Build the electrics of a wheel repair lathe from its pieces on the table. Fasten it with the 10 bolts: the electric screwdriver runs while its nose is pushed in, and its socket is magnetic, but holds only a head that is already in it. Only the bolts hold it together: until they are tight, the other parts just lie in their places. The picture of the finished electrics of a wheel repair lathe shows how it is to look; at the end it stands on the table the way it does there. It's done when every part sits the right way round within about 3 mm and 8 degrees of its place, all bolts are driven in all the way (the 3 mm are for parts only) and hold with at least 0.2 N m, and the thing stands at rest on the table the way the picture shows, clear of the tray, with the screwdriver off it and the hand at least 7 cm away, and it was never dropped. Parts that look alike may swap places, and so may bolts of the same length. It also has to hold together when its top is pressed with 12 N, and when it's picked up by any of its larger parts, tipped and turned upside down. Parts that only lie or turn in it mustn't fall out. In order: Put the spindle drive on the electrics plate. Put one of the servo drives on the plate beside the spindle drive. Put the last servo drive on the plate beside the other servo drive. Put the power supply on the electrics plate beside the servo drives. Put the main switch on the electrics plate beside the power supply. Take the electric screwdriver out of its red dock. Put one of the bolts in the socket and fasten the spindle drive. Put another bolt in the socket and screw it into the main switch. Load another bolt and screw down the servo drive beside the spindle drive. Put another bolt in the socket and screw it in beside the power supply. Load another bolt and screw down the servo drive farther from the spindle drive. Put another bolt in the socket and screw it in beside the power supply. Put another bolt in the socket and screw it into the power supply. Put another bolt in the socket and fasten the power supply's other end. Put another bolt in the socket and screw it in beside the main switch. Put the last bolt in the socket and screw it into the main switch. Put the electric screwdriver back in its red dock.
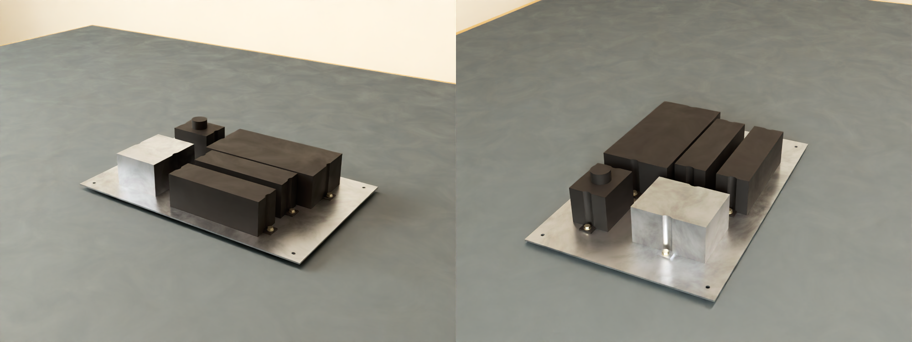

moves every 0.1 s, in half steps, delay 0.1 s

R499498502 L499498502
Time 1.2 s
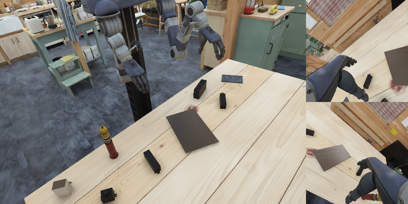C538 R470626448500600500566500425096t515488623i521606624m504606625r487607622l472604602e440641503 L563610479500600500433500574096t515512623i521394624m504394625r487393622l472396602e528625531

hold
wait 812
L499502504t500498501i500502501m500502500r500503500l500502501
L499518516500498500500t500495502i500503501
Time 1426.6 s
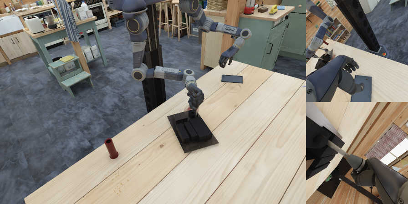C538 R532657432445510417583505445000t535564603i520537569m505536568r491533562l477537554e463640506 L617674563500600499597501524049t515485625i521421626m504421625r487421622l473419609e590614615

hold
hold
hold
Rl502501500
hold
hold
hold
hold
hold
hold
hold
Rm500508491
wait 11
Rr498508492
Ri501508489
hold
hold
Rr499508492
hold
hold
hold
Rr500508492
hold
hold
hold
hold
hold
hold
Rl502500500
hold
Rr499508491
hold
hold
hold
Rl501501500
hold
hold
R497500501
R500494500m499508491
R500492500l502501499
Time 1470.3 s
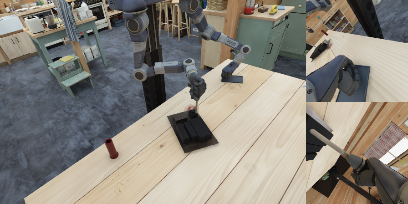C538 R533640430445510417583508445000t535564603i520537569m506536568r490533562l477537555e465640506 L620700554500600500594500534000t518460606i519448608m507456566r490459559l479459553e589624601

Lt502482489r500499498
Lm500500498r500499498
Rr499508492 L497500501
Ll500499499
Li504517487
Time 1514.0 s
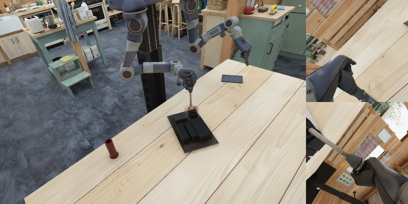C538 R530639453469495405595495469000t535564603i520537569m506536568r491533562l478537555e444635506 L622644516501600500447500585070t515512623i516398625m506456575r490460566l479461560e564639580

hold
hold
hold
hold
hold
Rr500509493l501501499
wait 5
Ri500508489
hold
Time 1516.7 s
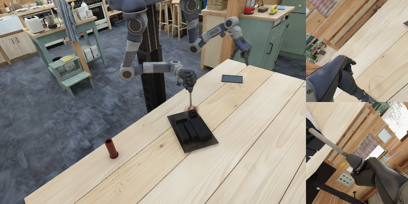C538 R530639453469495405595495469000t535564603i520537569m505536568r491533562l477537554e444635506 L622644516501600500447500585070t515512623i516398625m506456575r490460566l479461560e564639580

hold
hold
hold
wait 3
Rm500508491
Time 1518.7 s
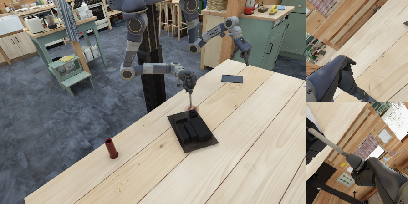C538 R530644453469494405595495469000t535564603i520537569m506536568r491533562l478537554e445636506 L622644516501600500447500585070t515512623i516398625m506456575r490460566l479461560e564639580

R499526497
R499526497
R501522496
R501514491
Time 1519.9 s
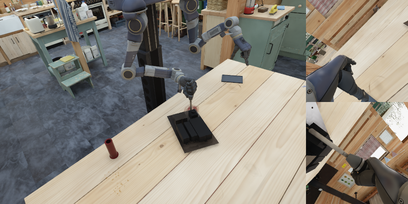C538 R531652452469495405595495469000t535564603i520537569m505536568r490533562l477538555e446636506 L622644516501600500447500585070t515512623i516398625m506456575r490460566l479461560e565639580

R497502508
R496502509
hold
R497498508
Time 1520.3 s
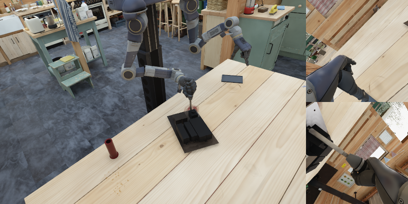C538 R530652453469494405595495469000t535564603i520537569m505536568r491533562l478538555e446636506 L622644516501600500447500585070t515512623i516398625m506456575r490460566l479461560e565639580

R498500503
R499500497
R501500496
R501500496i501507489
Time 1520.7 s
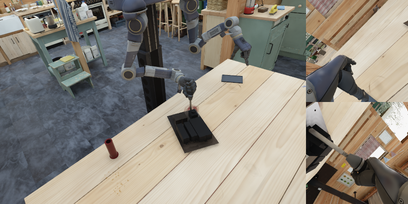C538 R531653452469494405595495469000t535564603i520537569m505536568r491533562l478538554e446636506 L622644516501600500447500585070t515512623i516398625m506456575r490460566l479461560e564639580

hold
R498498499
hold
hold
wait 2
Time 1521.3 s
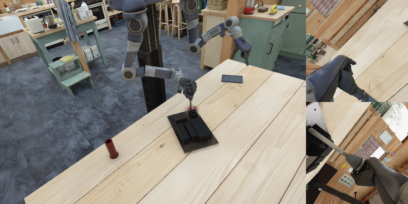C538 R531653452469494405595495469000t535564603i520537569m505536568r491533562l478537555e446636506 L622644516501600500447500585070t515512623i516398625m506456575r490460566l479461560e564639580

Rl501500500
hold
hold
hold
Rl502501500
hold
hold
hold
Rm499508492
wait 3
Rr501509493
hold
Rm500508491
hold
Ri500507488
hold
Rr500508492
Rl501500499
hold
R499500497503500499500
R500502493506500502500l501501500
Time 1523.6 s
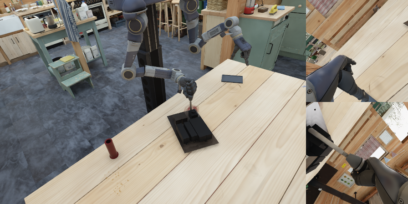C538 R531653452469494405595495469000t535564603i520537569m505536568r491533562l478537554e446636506 L622644516501600500447500585070t515512623i516398625m506456575r490460566l479461560e564639580

R501504491507500500500
R500504493507500500500
R500508493506500502500i501508489
R500510493
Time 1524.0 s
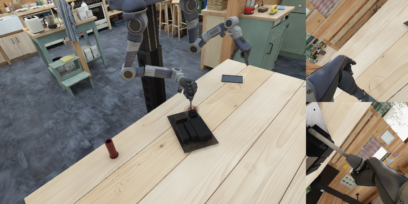C538 R531653450469499405595498469000t535564603i520536569m505536568r491533562l477537554e446636507 L622644516501600500447500585070t515512623i516398625m506456575r490460566l479461560e564639580

R499512494503500499500
R497512498502500501500
hold
R497508501
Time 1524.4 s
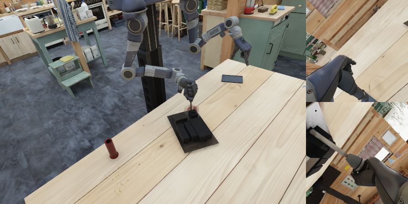C538 R531655449469501405595499469000t535564603i520537569m505536568r491533562l477537554e446636507 L622644516501600500447500585070t515512623i516398625m506456575r490460566l479461560e564639580

hold
hold
hold
hold
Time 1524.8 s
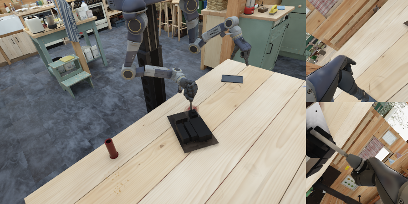C538 R531655449469501405595499469000t535564603i520537569m505536568r491533562l477538554e446636507 L622644516501600500447500585070t515512623i516398625m506456575r490460566l479461560e565639580

hold
hold
hold
hold
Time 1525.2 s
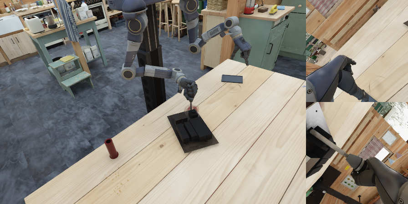C538 R531655449469501405595499469000t535564603i520537569m505536568r491533562l477537554e446636507 L622644516501600500447500585070t515512623i516398625m506456575r490460566l479461560e565639580

hold
hold
hold
hold
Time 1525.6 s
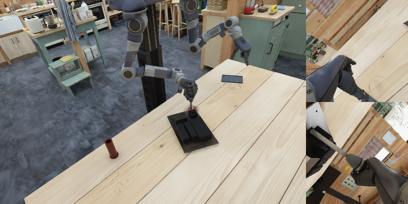C538 R531655449469501405595499469000t535564603i520537569m505536568r491533562l477538554e446636507 L622644516501600500447500585070t515512623i516398625m506456575r490460566l479461560e565639580

hold
hold
hold
hold
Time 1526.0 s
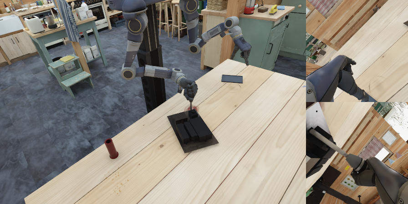C538 R531655449469501405595499469000t535564603i520537569m505536568r491533562l477537554e446636507 L622644516501600500447500585070t515512623i516398625m506456575r490460566l479461560e565639580

hold
hold
hold
Rr501509493l502500501
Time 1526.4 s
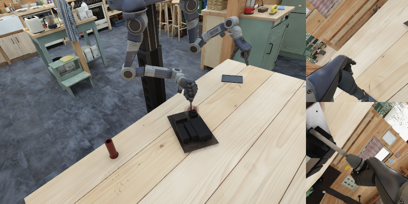C538 R531655449469501405595499469000t535564603i520537569m505536568r491533562l477538554e446636507 L622644516501600500447500585070t515512623i516398625m506456575r490460566l479461560e565639580

hold
hold
hold
Rl501501500
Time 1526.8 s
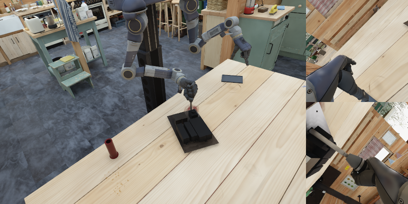C538 R531655449469501405595499469000t535564603i520537569m505536568r491533562l478537555e446636507 L622644516501600500447500585070t515512623i516398625m506456575r490460566l479461560e565639580

hold
R497506501500502500500r500508492
hold
Rl501501499
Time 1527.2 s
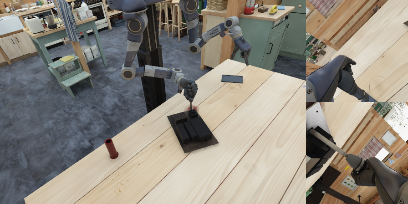C538 R531655449469501405595499469000t535564603i520537569m505536569r491534562l478537555e446636507 L622644516501600500447500585070t515512623i516398625m506456575r490460566l479461560e565639580

hold
hold
hold
Ri501507488
hold
Rl502500500
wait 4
R497508501
hold
R498510499l501501500
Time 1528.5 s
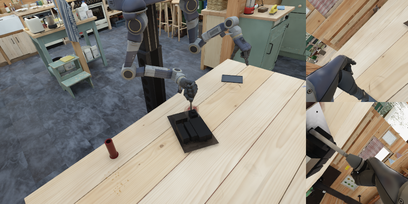C538 R531655449469501405595499469000t535564603i520537569m505536568r491533562l478537554e447636507 L622644516501600500447500585070t515512623i516398625m506456575r490460566l479461560e565639580

hold
hold
hold
hold
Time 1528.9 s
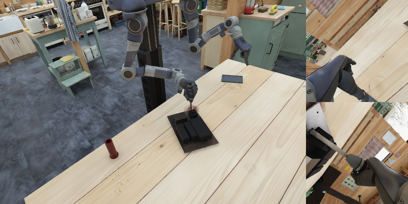C538 R531656449469501405595498469000t535564603i520537569m505536568r491533562l478537554e447636507 L622644516501600500447500585070t515512623i516398625m506456575r490460566l479461560e565639580

hold
hold
hold
hold
hold
hold
Ri500507488
hold
hold
Rm500508490
hold
hold
hold
hold
Rm500508491
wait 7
Ri501508489
hold
hold
hold
hold
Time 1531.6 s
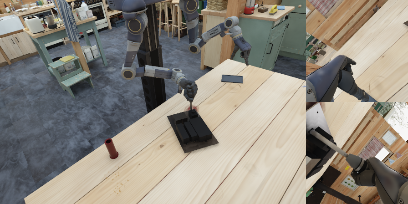C538 R531656449469501405595498469000t535564603i520537569m505536568r491533562l478537554e447636507 L622644516501600500447500585070t515512623i516398625m506456575r490460566l479461560e565639580

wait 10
Rm499508491
hold
hold
hold
hold
hold
hold
hold
hold
Rm500508492
hold
hold
hold
hold
Rm500508491
hold
hold
hold
hold
hold
hold
Rl502500501
hold
hold
Ri501507488r500508492l501501500
hold
hold
hold
hold
hold
hold
hold
hold
R499502502
R498498503
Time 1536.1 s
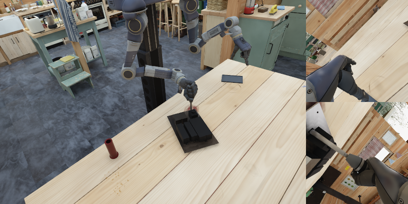C538 R531656449469501405595499469000t535564603i520536569m506536568r491533562l478537555e447636507 L622644516501600500447500585070t515512623i516398625m506456575r490460566l479461560e565639580

R498496503
R498496503l501501499
hold
hold
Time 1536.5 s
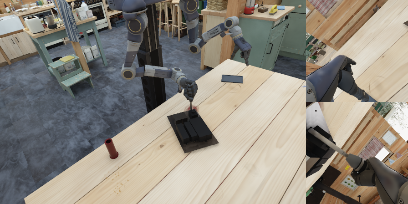C538 R531654449469501405595499469000t535564603i520537569m506536568r491533562l478537554e446636507 L622644516501600500447500585070t515512623i516398625m506456575r490460566l479461560e565639580

hold
hold
R500502500
R498508499
R498512499
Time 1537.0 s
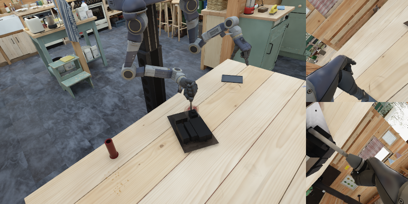C538 R531654449468500405595499468000t535564603i520536569m506536568r491533562l478538554e447636507 L622644516501600500447500585070t515512623i516398625m506456575r490460566l479461560e565639580

R498514499r501509493l501501500
R497512501
hold
Ri500508489
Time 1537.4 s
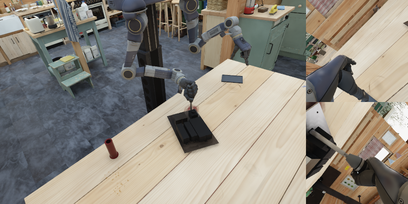C538 R531656449469501405595498469000t535564603i520537569m506536568r491533562l477538554e447636507 L622644516501600500447500585070t515512623i516398625m506456575r490460566l479461560e565639580

hold
hold
Rl502500500
hold
hold
hold
hold
Ri501507489
Rr500508493
hold
hold
hold
hold
hold
Rl501501501
hold
Ri501507488
hold
Rr500508492
Rl501501500
hold
Rl501501499
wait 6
Rl502500500
hold
hold
Rr501509493
hold
hold
hold
hold
hold
Rl501501500
hold
hold
Rm499508490
hold
hold
hold
Ri500508489
Rm500508491
hold
hold
hold
hold
hold
Rr500508493
hold
Ri501507489
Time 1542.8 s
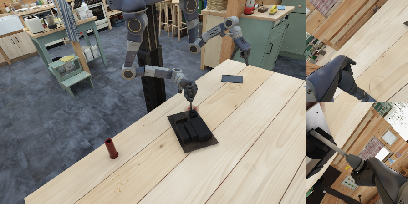C538 R531656449469501405595498469000t535564603i520537569m505536568r491533562l478538554e447636507 L622644516501600500447500585070t515512623i516398625m506456575r490460566l479461560e565639580

hold
hold
hold
hold
Rm500508491
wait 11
R499502502
R499498502
R499492502
R499490502
R499488502
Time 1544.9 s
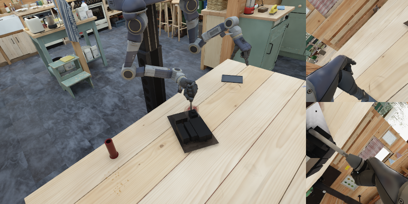C538 R531654449469501405595499469000t535564603i520537569m506536568r491533562l478538554e446636507 L622644516501600500447500585070t515512623i516398625m506456575r490460566l479461560e565639580

R499484502
R499484502
R496492502
R497494501
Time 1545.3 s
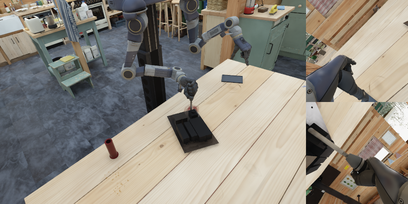C538 R532652449468500405595499468000t535564603i520537569m506536568r491533562l478538554e446636507 L622644516501600500447500585070t515512623i516398625m506456575r490460566l479461560e565639580

hold
hold
R499500502
hold
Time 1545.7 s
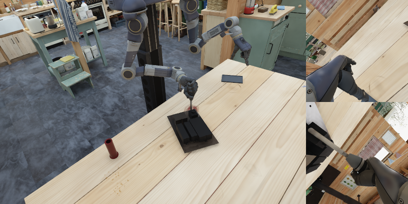C538 R531652449468500405595499468000t535564603i520537569m506536568r491533562l478538554e446636507 L622644516501600500447500585070t515512623i516398625m506456575r490460566l479461560e565639580

hold
hold
hold
hold
Ri501507488
hold
hold
hold
hold
hold
Rl502500500
hold
hold
hold
hold
Ri500508489l501501500
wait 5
Rm499508492
hold
hold
R499496502500500500500
R499484502
R498470503l501501499
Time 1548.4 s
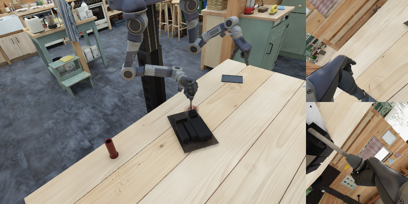C538 R532651449468499405595499468000t535564603i520537569m505536568r491533562l478537555e446636507 L622644516501600500447500585070t515512623i516398625m506456575r490460566l479461560e564639580

R497462505m500508491
R497456505498500499500
R497460505
R497468505r501508492
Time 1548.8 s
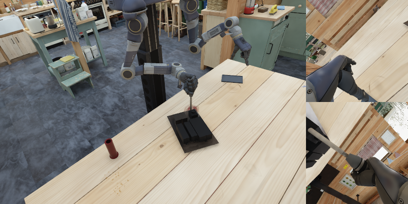C538 R531643450468499405595499468000t535564603i520537569m505536568r491533562l478538554e445636507 L622644516501600500447500585070t515512623i516398625m506456575r490460566l479461560e564639580

R498476503
R498482503
R498486503
R499490502i501507488l501501500
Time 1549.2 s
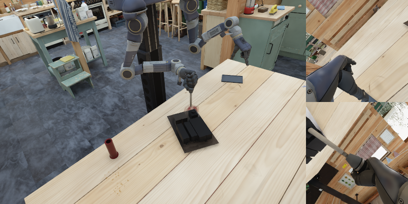C538 R531639450468499405595499468000t535564603i520537569m506536568r491533562l478538554e445636507 L622644516501600500447500585070t515512623i516398625m506456575r490460566l479461560e564639580

R499494502
R499498502503500499500
R499498502
hold
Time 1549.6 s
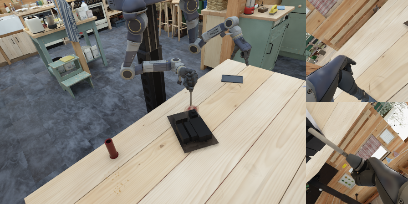C538 R531638450468499405595499468000t535564603i520537569m506536568r491533562l478538554e445636507 L622644516501600500447500585070t515512623i516398625m506456575r490460566l479461560e564639580

Rr500509493
hold
Rm499508491
Rl502500500
hold
hold
hold
hold
hold
Rr500508492l501501500
hold
Rm500508491
hold
hold
Ri500508489
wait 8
Ri501508489
hold
hold
hold
hold
Rr499508493
hold
hold
hold
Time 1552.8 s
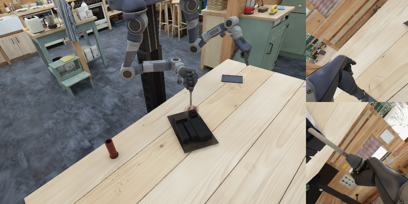C538 R531638450468499405595499468000t535564603i520537569m505536568r491533562l478538555e445636507 L622644516501600500447500585070t515512623i516398625m506456575r490460566l479461560e564639580

Rr500508493
hold
hold
hold
hold
Rr501508493
hold
hold
hold
hold
hold
hold
Rm499508490r500508492
Rl501501499
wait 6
Rl501501500
Rm500508491
hold
hold
hold
Rl502500500
hold
hold
hold
Rm499508491
Rr500509493
Ri500507488
hold
hold
hold
Rl501501500
hold
Rm500508491
hold
hold
hold
hold
Ri501508489
hold
hold
hold
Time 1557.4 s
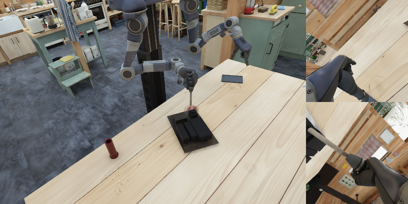C538 R531638450468499405595499468000t535564603i520537569m505536568r491533562l478538554e445636507 L622644516501600500447500585070t515512623i516398625m506456575r490460566l479461560e564639580

hold
hold
hold
hold
hold
hold
hold
hold
hold
hold
hold
hold
hold
hold
Rr500508492
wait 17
Rm499508492
hold
Rr501509493
hold
hold
hold
hold
Rm500508491
hold
Rr500508492
hold
Ri500507488
hold
hold
hold
hold
hold
hold
hold
hold
hold
hold
hold
hold
hold
Rr500508493
hold
Ri501507488
hold
hold
hold
hold
hold
hold
Rm499508490
hold
hold
hold
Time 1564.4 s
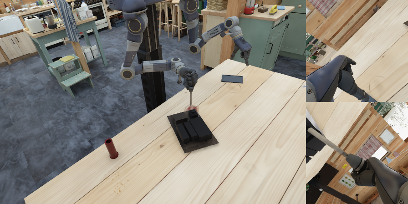C538 R531638450468499405595499468000t535564603i520536569m505536568r491533562l478538555e445636507 L622644516501600500447500585070t515512623i516398625m506456575r490460566l479461560e564639580

hold
B500497500
B498490500
R496498499i500508489 B495479500
Rm500508491 B493468500
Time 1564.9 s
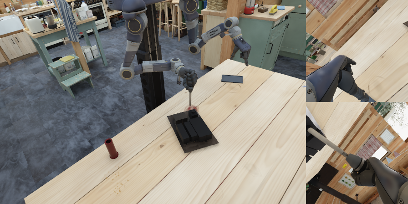C538 R529638449468499405595499468000t535564603i520536569m505536568r491533562l478538555e441636505 L619645515500600500447500585070t515512623i516398625m506456575r490460566l479461560e561639578

B492459500
B490451500
B488444500
B487439500
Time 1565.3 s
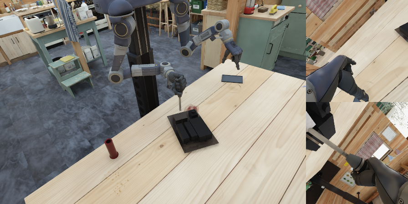C538 R512638439468499405595499468000t535564603i520537569m505536568r491533562l478538555e428635497 L602644505501600500447500585070t515512623i516398625m506456575r490460566l479461560e548639570

Ri501508489 B487436500
B487436501
B487437501
L499500502 B487440500
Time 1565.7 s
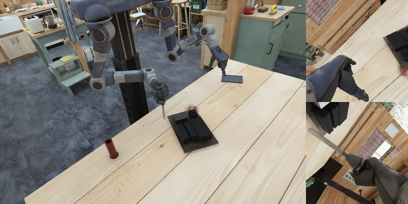C538 R484638423469499405595499469000t535564603i520537569m506536568r491533562l478538555e398636480 L574644489501600500447500585070t515512623i516398625m506456575r490460566l479461560e517639553

B488444500
B490451500
B491459500
B493469500
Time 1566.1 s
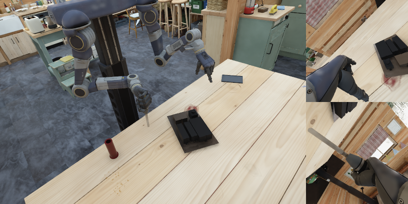C538 R464638412469500405595499469000t535564603i520537569m506536568r491533562l478538555e378636469 L554644478501600500447500585070t515512623i516398625m506456575r490460566l479461560e498639542

B496479500
B498490500
hold
hold
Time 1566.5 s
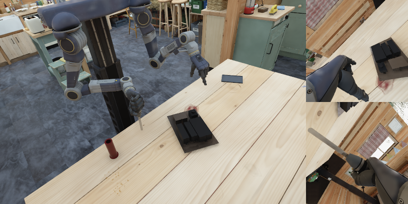C538 R459638409469499405595499469000t535564603i520537569m506536568r491533562l478538555e373636466 L550644475501600500447500585070t515512623i516398625m506456575r490460566l479461560e492639539

hold
hold
hold
hold
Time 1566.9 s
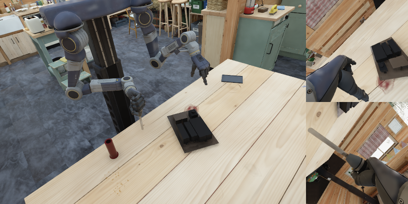C538 R460638409469499405595499469000t535564603i520537569m506536568r491533562l478538555e373636466 L550644475501600500447500585070t515512623i516398625m506456575r490460566l479461560e493639539

hold
hold
hold
hold
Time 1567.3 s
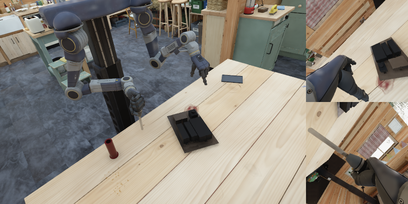C538 R460638409469499405595499469000t535564603i520537569m506536568r491533562l478538555e373636466 L550644475501600500447500585070t515512623i516398625m506456575r490460566l479461560e493639539

hold
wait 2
R487492494501502498500
R464482481503506499500
R443472467503510499500
